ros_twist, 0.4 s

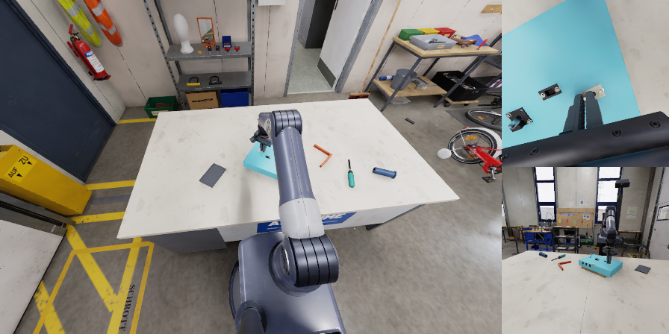R 687 3 81, 0 1 -100, 63 78 0, 6. Base. Head -6 54. Camera 15 146 843, 58 -6 -81, -10 -99 0

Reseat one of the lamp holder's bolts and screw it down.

twist: {linear: {x: -0.002, y: -0.001, z: 0.000}, angular: {x: -0.01, y: 0.00, z: 1.90}}
gripper: {position: 0.000}
cmd_vel: {linear: {x: 0.000, y: 0.000}, angular: {z: 0.000}}
head: {pan: 0.00, tilt: 0.00}
